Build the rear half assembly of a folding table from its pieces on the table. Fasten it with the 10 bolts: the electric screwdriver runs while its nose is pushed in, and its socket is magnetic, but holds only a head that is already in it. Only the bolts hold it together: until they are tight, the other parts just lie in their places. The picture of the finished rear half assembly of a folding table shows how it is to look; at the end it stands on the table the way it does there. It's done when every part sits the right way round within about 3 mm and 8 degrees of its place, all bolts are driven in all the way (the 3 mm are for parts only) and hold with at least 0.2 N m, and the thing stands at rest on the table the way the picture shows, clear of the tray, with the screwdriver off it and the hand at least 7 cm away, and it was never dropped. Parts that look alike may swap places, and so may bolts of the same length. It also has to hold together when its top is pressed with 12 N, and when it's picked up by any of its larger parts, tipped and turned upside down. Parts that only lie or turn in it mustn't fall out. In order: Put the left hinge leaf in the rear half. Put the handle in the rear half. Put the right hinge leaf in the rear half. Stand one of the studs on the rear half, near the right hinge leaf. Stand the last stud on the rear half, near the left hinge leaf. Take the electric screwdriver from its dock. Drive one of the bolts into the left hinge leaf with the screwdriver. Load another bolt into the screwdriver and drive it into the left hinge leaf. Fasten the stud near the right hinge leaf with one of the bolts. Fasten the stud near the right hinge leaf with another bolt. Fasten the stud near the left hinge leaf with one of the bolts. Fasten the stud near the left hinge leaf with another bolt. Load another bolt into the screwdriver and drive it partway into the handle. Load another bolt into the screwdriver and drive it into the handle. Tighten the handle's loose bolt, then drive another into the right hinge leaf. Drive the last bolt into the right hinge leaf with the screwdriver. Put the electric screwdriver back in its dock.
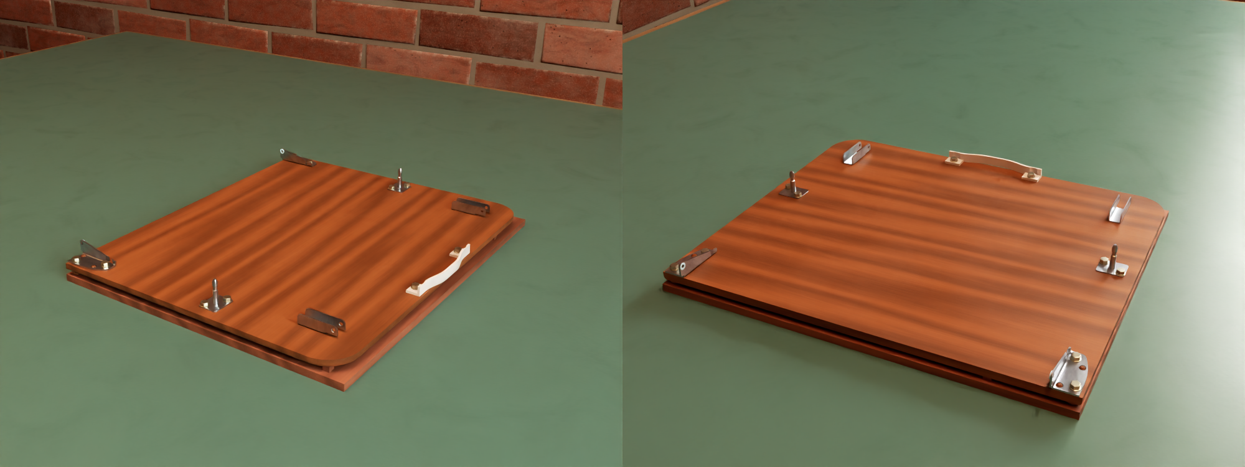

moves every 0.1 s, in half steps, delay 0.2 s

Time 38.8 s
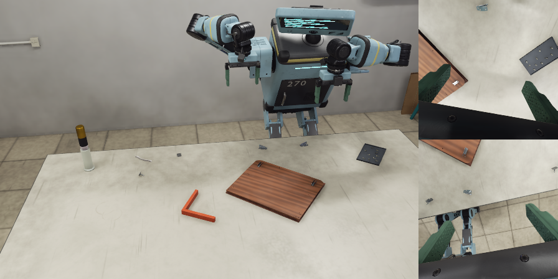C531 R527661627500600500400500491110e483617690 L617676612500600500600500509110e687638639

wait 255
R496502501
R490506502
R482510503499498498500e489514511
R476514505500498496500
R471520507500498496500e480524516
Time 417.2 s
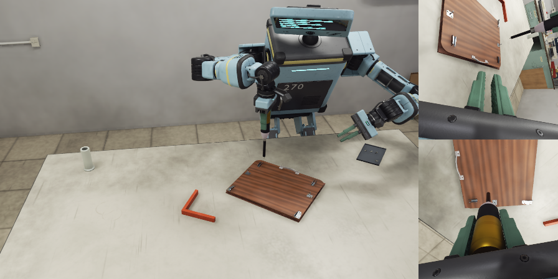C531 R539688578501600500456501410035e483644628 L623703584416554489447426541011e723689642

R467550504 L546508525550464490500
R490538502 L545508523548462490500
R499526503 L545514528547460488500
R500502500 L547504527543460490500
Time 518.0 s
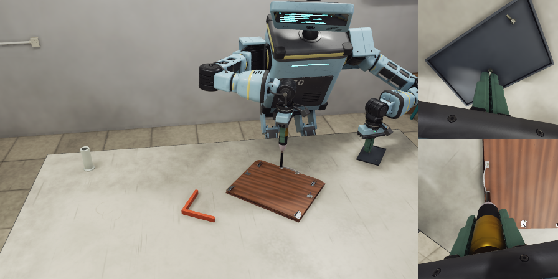C531 R566706589501600500461500408035e494648618 L670745623500600500403500477002e734692665

R500506500
R500506500
R500508500
hold
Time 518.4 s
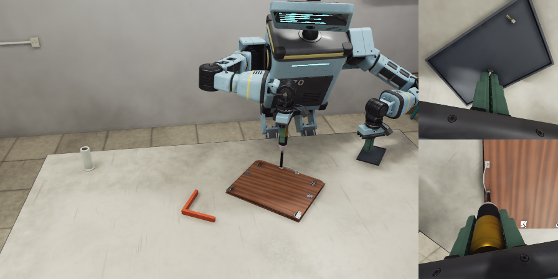C531 R566707589501600500461500408035e494648618 L670745623500600500403500477002e734692665

hold
hold
R500506500
R500508500
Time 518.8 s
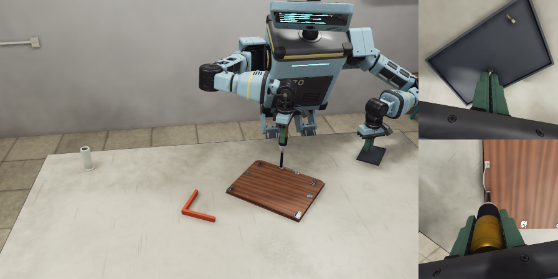C531 R566707589501600500461500408035e494648618 L670745623500600500403500477002e734692665

hold
hold
hold
R500508500
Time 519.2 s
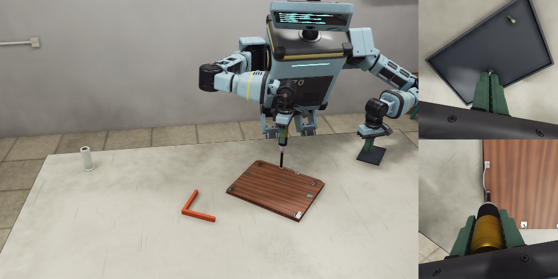C531 R566707589501600500461500408035e494649618 L670745623500600500403500477002e734692665

hold
hold
R500506500500500500500
R500508500
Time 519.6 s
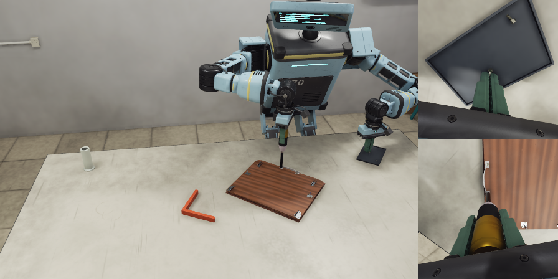C531 R566708589501600500461500408035e494649618 L670745623500600500403500477002e734692665

hold
hold
hold
hold
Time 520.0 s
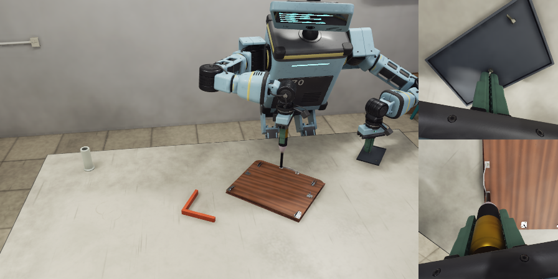C531 R566708590501600500462500408035e494649618 L670745623500600500403500477002e734692665

R500508500
hold
hold
hold
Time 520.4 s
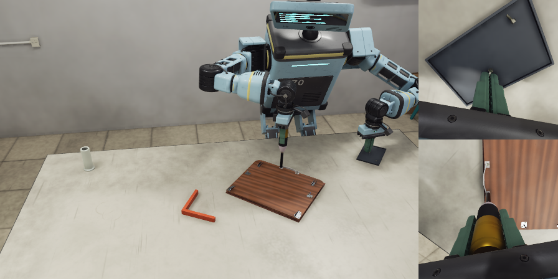C531 R566708590501600500461500408035e494649618 L670745623500600500403500477002e734692665

hold
R500508500
hold
hold
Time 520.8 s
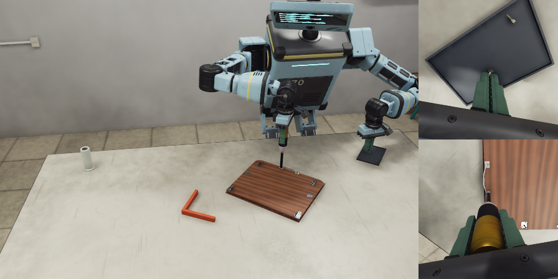C531 R566708590501600500462500408035e494649618 L670745623500600500403500477002e734692665

hold
hold
R500508500
hold
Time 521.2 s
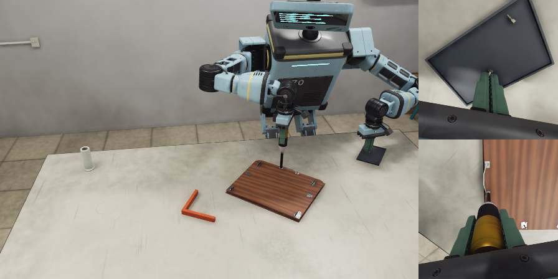C531 R566708590501600500462500407035e494649618 L670745623500600500403500477002e734692665

hold
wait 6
R500502500500496500500
R500496500500492500500
R500494500500490500500
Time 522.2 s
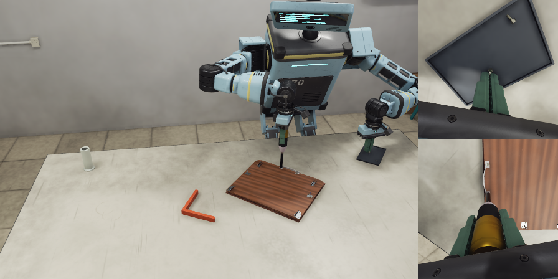C531 R566708590501600500463500407035e494649618 L670745623500600500403500477002e734692665

R499494498500488500500
R499494498500496500500
R500492500500508500500
R500490500500504500500
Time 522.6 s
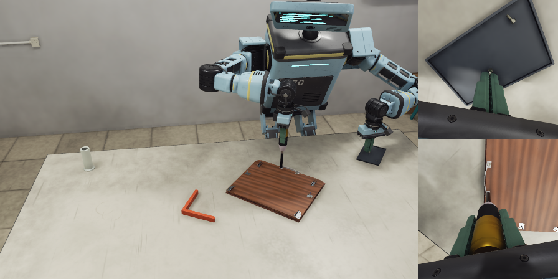C531 R566707589501600500468501405035e494649618 L670745623500600500403500477002e735692665

R500490500500492500500
R502494499500496500500
R502496499500508500500
R500496500
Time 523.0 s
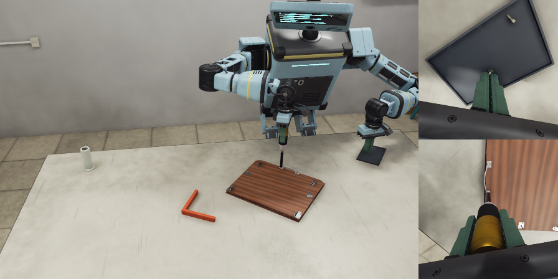C531 R566706589501600500468500405035e494648618 L670745623500600500403500477002e735692665

R500494500500500500500
R500494500
R500496500500498500500
hold
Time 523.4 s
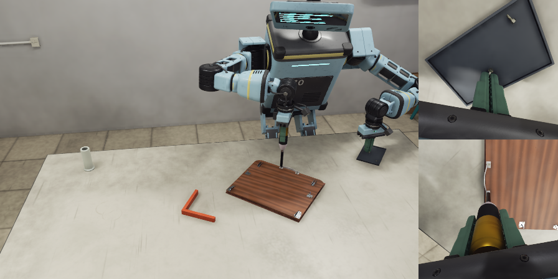C531 R566705589501600500466500406035e494648618 L670745623500600500403500477002e735692665

hold
hold
hold
hold
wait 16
